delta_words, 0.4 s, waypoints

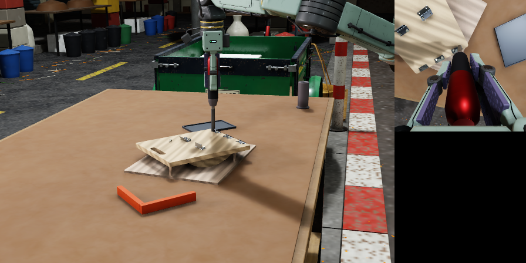R 38 298 1515, 1 100 1, -4 0 100, 29. Base. Camera 483, -1 28 96, 100 2 0

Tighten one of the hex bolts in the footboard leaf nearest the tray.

R down 2 tipaway 0 close 15 B500500500
